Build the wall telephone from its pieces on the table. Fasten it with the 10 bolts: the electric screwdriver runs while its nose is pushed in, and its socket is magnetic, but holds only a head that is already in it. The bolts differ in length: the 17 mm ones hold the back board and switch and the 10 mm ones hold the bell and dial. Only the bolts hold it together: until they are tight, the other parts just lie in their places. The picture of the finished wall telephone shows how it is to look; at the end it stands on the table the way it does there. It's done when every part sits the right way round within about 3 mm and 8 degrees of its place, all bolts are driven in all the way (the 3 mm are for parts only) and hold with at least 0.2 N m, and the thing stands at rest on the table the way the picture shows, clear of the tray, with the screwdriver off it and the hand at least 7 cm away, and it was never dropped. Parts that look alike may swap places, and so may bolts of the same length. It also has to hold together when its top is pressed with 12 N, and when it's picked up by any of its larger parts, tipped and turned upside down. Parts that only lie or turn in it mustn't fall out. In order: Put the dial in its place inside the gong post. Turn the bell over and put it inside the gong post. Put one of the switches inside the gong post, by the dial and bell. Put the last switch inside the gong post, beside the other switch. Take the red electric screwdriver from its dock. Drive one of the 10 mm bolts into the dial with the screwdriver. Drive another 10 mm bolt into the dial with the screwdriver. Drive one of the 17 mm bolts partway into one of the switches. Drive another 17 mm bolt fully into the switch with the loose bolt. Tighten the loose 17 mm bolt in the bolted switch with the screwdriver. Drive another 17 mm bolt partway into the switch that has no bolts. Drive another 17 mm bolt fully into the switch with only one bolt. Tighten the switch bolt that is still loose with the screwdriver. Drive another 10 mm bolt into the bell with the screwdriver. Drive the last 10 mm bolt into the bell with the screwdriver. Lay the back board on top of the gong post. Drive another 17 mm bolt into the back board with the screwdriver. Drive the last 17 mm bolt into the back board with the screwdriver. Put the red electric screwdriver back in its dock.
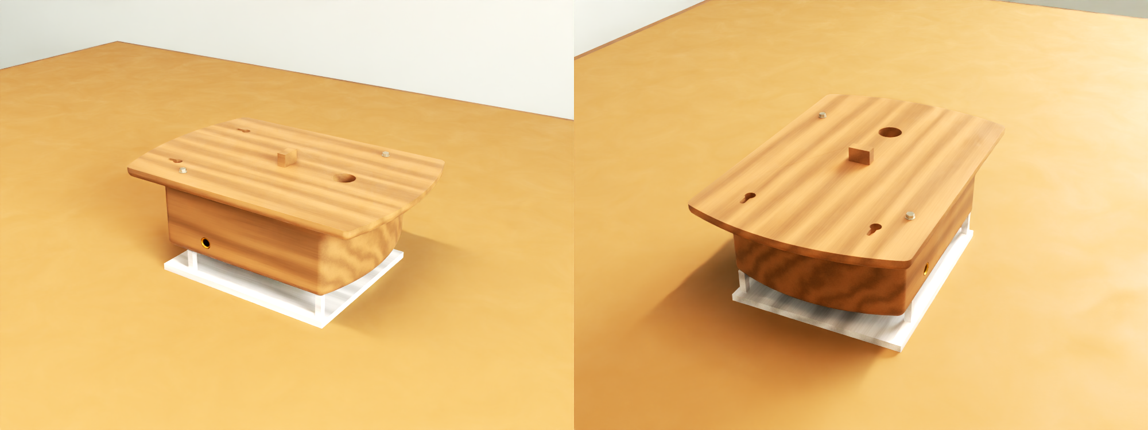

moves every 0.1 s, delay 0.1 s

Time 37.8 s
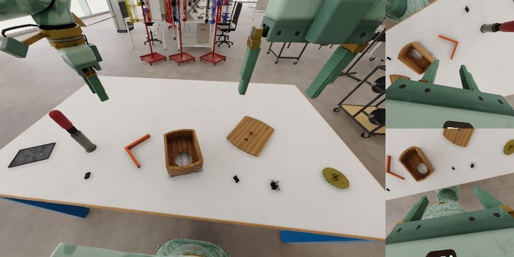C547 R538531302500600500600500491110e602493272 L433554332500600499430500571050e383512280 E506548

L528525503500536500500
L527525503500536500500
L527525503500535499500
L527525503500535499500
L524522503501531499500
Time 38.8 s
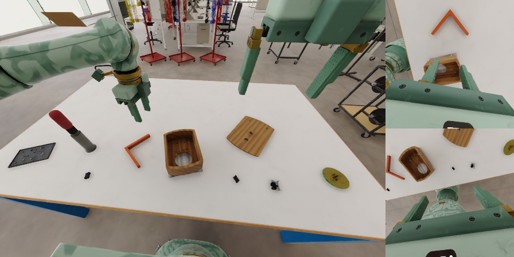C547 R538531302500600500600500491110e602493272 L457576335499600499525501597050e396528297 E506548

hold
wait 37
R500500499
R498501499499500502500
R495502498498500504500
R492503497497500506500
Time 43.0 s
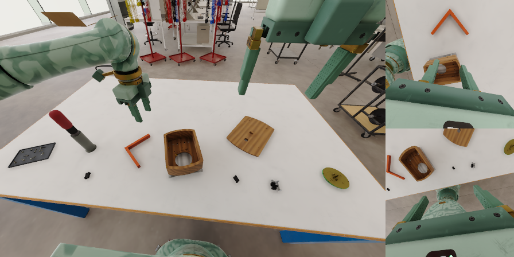C547 R538532302499600499600501491110e602493273 L457576335500600499525501597050e396528297 E506548

R488503496496500509500e504509504
R485504495494500512500
R481503494492501515500
R478501493491502518500e508520508
R476498492489503521500
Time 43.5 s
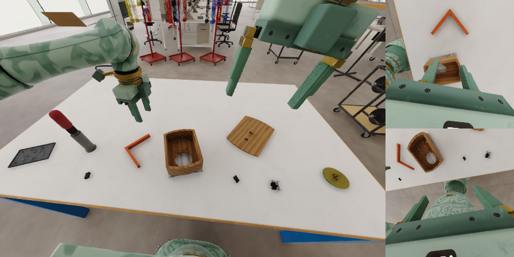C547 R529534299477596487597522489110e605502277 L457576335500600499525501597050e396528297 E506548

R475494491486505524500e511527507
R475489492483507526500
R476482494481509528500
R478475498477511530500
R483467503474514531500
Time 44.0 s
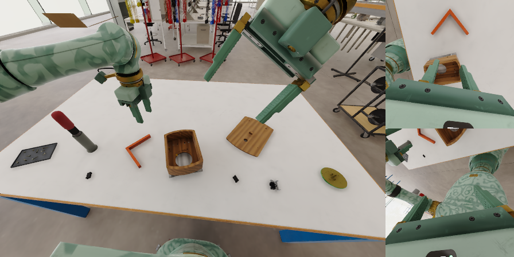C547 R516529296434568468575556465110e611521281 L457577336500600499525501597050e396530297 E506548

R491461510470516532500
R501457519466517533500
R513455531462518533500
R526458542458519533500
R539465553455519533500
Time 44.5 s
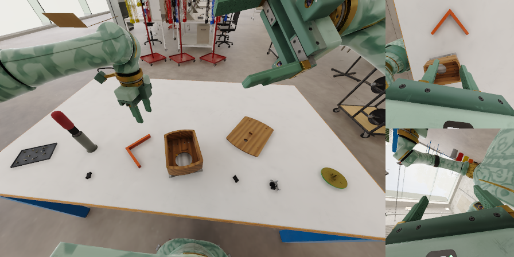C547 R516507307403496475521545413110e618543276 L457577336500600499525501597050e396529297 E506548

R553476562452519533500
R566492568449519533500
R577510570447518534500e513538471
R584530568446517534500
R587551562446516534500
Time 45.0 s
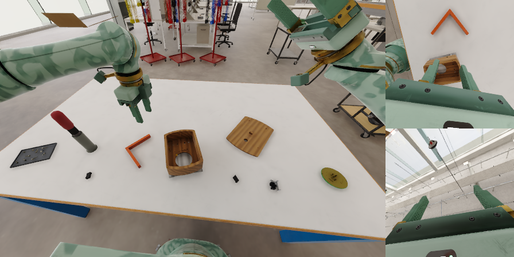C547 R545500338421448532487463408110e624558265 L457576336500600499525501597050e396529297 E506548

R588567549446516535500
R585583535446515535500
R576594522447515533500e508512466
R563592513450516528500
R548581507454515520500e505495491
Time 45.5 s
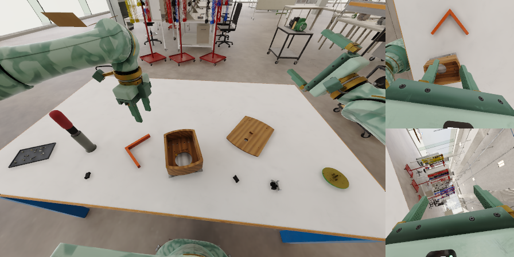C547 R594544363470488595524403495110e631567243 L457576335500600499525501597050e396529297 E506548

R538567503458514514500
R532556497461513510500e504482509
R532547489464513507500e505478509
R532540480466513506500e504478508
R532533473467513505500e503479507
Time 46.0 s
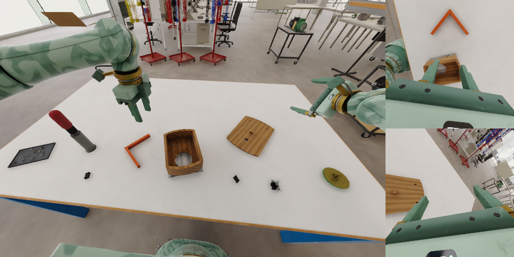C547 R612574363488548587549426547110e633559245 L457576335500600499525501597050e396528297 E506548

R531526468469512504500
R529519465472512503500e503482504
R527513463474511502500
R525507462476510502500e502484501
R523504462478510502500
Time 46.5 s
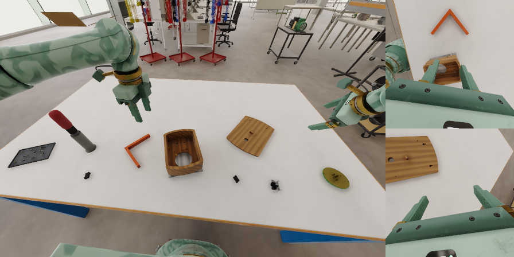C547 R629588346499587550567463565110e634550246 L457576335500600499525501597050e396528297 E506548

R521500464481509502500e502486499
R519498467483507502500
R517496470485506501500
R514496473487505501500e501491499
R512495477489504500500
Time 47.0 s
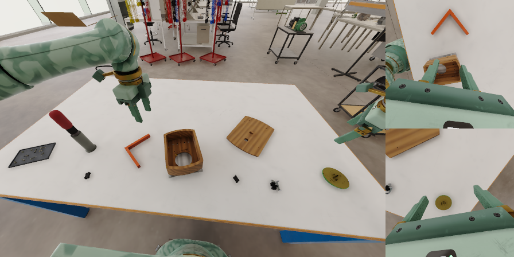C547 R640588327501599517578489562110e635543246 L457576335500600499525501597050e396529297 E506548

R510494480491503500500
R508495484493502501500
R506497488495502501500
R504498492497501500500
R502498495498501500500
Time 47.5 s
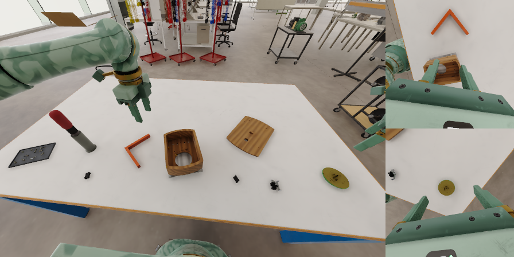C547 R646586317500600501582499558110e636540244 L457576335500600499525501597050e396529297 E506548

hold
hold
hold
hold
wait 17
R499505498
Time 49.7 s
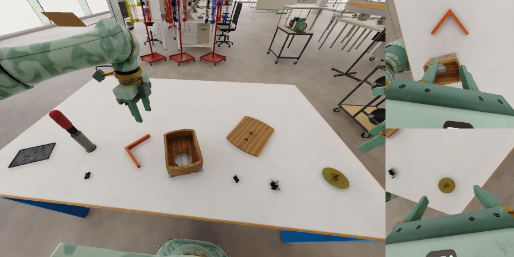C547 R646586316500600500582500557110e636540244 L457576335500600499525501597050e396529297 E506548

R499515495
R498527492
R498539488
R497543487
R497539487
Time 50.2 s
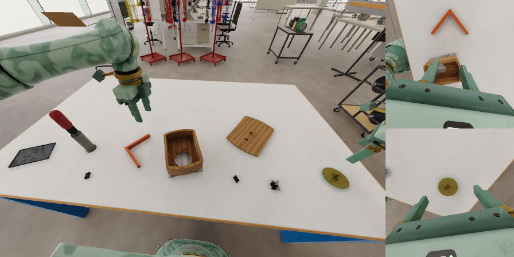C547 R645600312500600500582500557110e637543241 L457576335500600499525501597050e396529297 E506548

R497531490
R498523493
R499515495
R499508497
hold
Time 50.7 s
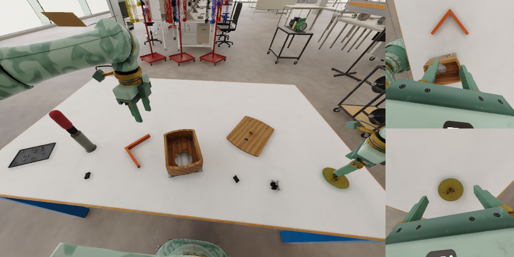C547 R644614308500600500582500557110e637546237 L457576335500600499525501597050e396529297 E506548

hold
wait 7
R500500499
Re500496501
hold
R500499500
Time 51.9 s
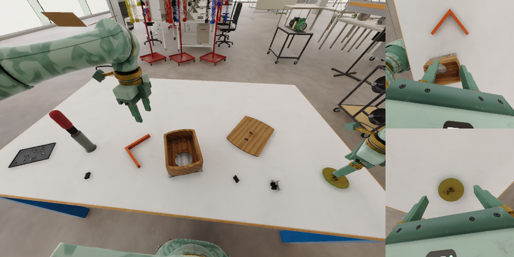C547 R644615308500600500582500557110e637545237 L457576336500600499525501597050e396529297 E506548

hold
hold
hold
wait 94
R500501499500501500460
R503509494500506499460
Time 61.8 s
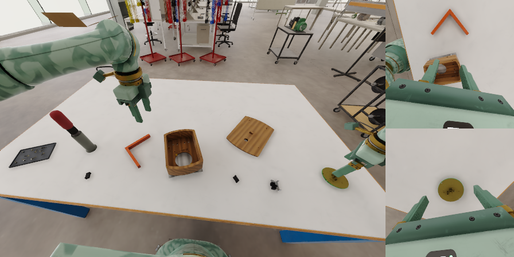C547 R644615308500600500582500557110e637545237 L457576336500600499525501597050e396529297 E506548

R506517490500512499460
R506518489500513500467
R505515490500511500500
R504510494500507500500
R502505497500504500500
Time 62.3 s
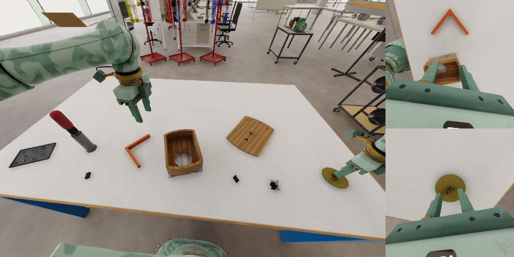C547 R647623304501600500591499542038e638546235 L457576336500600499525501597050e396529297 E506548

hold
hold
hold
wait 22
R500503499500501500500
R500510499500504500500
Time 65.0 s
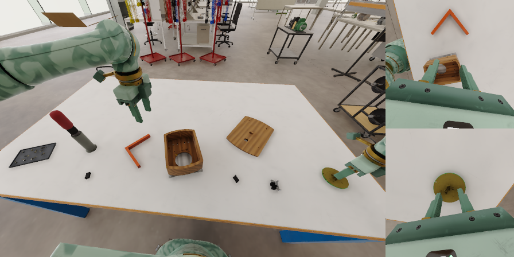C547 R647624303501600500592499538038e638546235 L457576336500600499525501597050e396529297 E506548

R499513499501506500500
R499511499
R500507499
R500504500
hold
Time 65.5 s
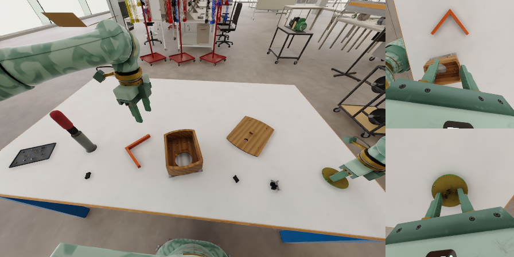C547 R647630303501600500594499533038e637548236 L457576336500600499525501597050e396529297 E506548

hold
R500500499500500500462
hold
hold
hold
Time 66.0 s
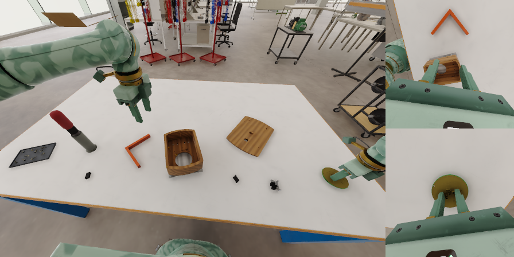C547 R647630303501600500594499533025e637548236 L457576336500600499525501597050e396529297 E506548

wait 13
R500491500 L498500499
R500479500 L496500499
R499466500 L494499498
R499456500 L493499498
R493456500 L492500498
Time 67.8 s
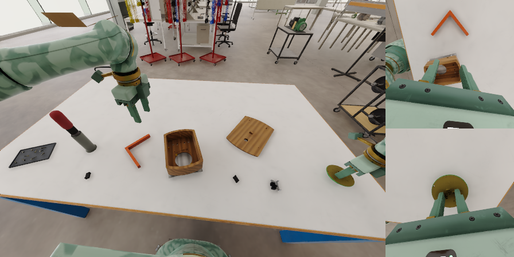C547 R647622303501600501594499533025e638545233 L455576335500600499525501597050e395529296 E506548

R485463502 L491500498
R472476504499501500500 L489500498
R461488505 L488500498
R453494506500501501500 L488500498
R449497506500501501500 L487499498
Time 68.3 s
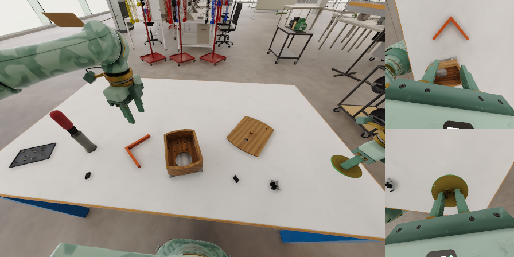C547 R636605304501600500595499532026e638542232 L450576334500600499525501597050e391530293 E506548

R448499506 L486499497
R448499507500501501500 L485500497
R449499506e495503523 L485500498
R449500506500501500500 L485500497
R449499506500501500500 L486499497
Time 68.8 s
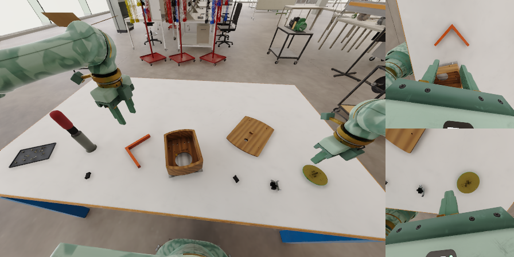C547 R607604308501600500595499530000e637544241 L442576333500600499525501597050e386530289 E506548

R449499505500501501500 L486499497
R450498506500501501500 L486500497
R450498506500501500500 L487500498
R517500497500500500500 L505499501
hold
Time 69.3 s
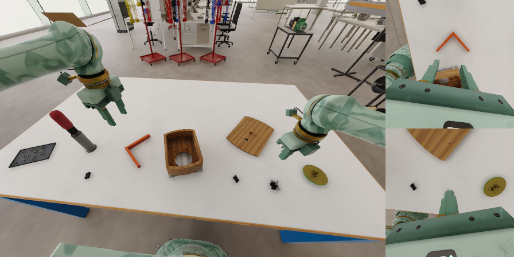C547 R579604311501600500596499528000e629547259 L435576332500600499525501597050e381531284 E506548

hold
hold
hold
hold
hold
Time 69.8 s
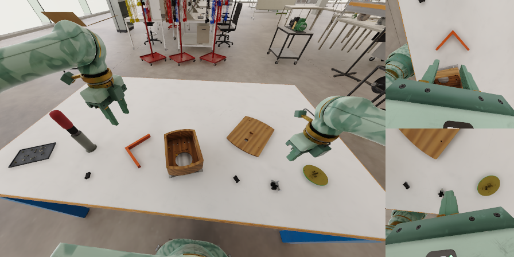C547 R589604310501600500596499528000e633547252 L437576332500600499525501597050e383531285 E506548

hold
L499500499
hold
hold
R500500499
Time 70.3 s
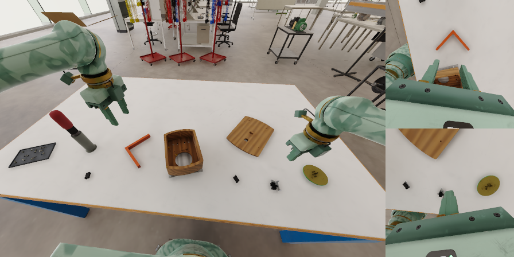C547 R589604310501600500596499528000e633547252 L437576332500600499525501597050e383531286 E506548

hold
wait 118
R503501499500500500538
R511505498
R521510497500499500500
R530514496
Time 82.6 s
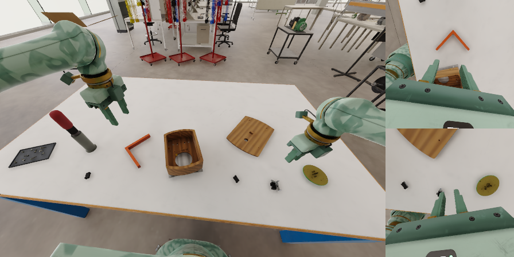C547 R592605309501600500596499528037e634547250 L437576332500600499525501597050e383531286 E506548

R536517496
R538519496500499500500
R539520496
R538519496
R535517496
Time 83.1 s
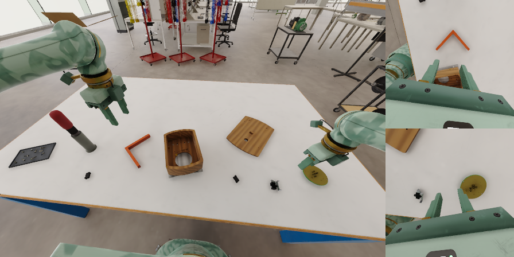C547 R613616307501600500595500530038e637547240 L437576332500600499525501597050e383531286 E506548

R530515497501499499500
R524512497
R517508498
R511505499
R506502499
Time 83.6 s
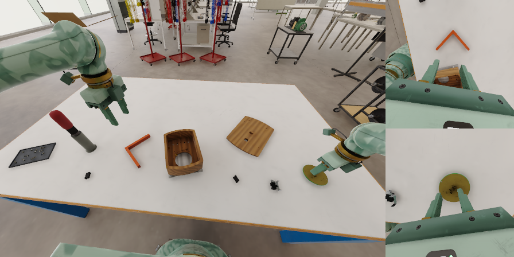C547 R626623306501600500595499531038e637548237 L437576332500600499525501597050e383531286 E506548

R503501499
hold
hold
hold
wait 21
R500503500
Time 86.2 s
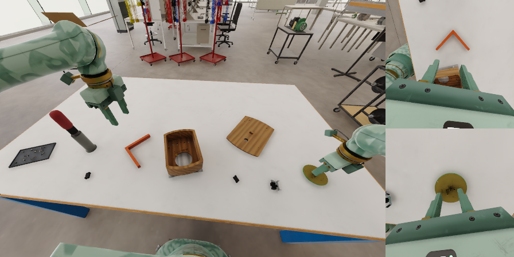C547 R628624306501600501595498531038e637548237 L437576332500600499525501597050e383531286 E506548

R501510499500502500500
R501513499
R501511500
R500507499
R500503499
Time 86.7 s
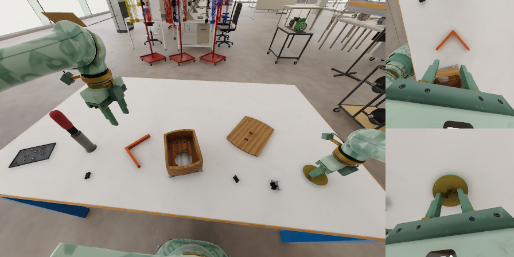C547 R628629306501600500595499530038e637550238 L437576332500600499525501597050e383531286 E506548

R500501499
hold
R500500500
R500500500500501500462
hold
hold
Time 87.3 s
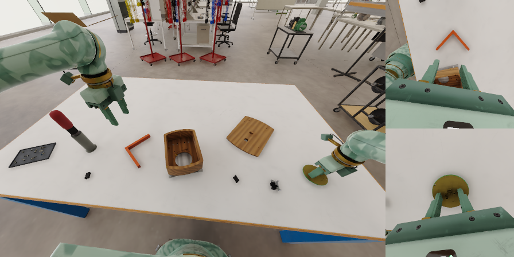C547 R628630306501600500596499529038e637550238 L437576332500600499525501597050e383531286 E506548

hold
hold
hold
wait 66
R500498500
R500489499
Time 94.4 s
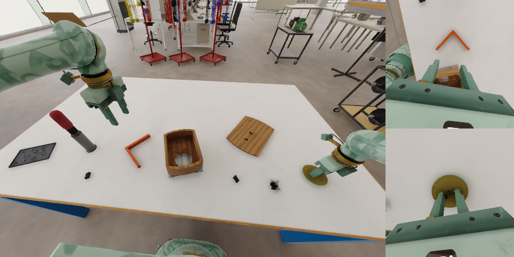C547 R628630306501600500596499529025e637550238 L437576332500600499525501597050e383531286 E506548

R500476499
R500464500
R499457500
R493459500
R484466501
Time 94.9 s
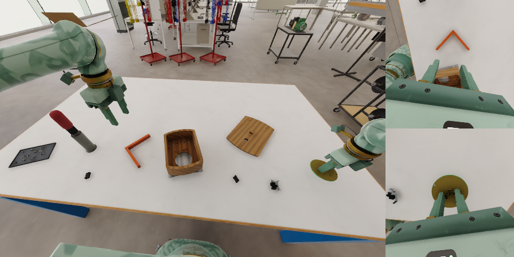C547 R628613306502600501596498529025e638544235 L437576332500600499525501597050e383531286 E506548

R472477503
R461487505
R455494506499501501500
R452498506e494503523
R451500505
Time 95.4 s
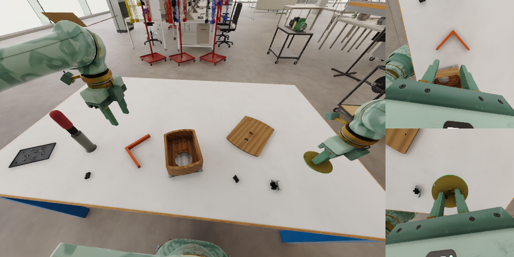C547 R609604308501600500596499528025e636545243 L437576332500600499525501597050e383531286 E506548

R451499506500501500500
R451499506
R451499506
R451499506500501501500
R451499505
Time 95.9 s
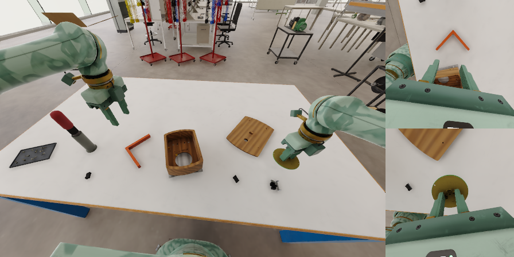C547 R584605311502600500596499527025e631549256 L437577332500600499525501597050e383531286 E506548

R451498505
R451498505501501500500
R451498506
R451498506
R451498505500501501500
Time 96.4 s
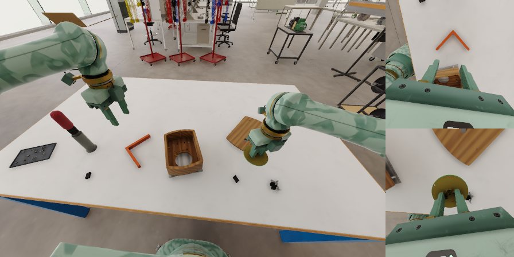C547 R557604314502600500597498525025e617550275 L437577332500600499525501597050e383531286 E506548

R450498505
R451499506
R451499506500501500500
R451499505
R451498505
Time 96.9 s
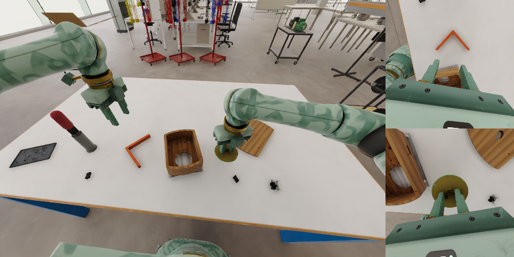C547 R530604317502600499597499523025e596549292 L437577332500600499525501597050e383531286 E506548

R451498505
R451498505501501501500e456502513
R454498505
R459499505500501501500
R467499504
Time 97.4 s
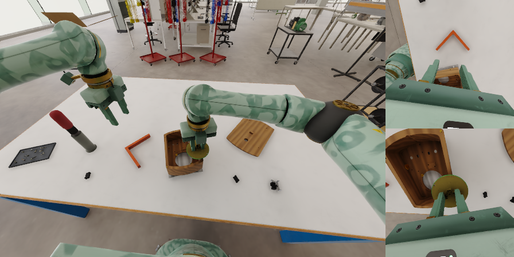C547 R503603320502600499598499522025e571547299 L437576332500600499525501597050e383531285 E506548

R475499503
R484499503
R491499502
hold
hold
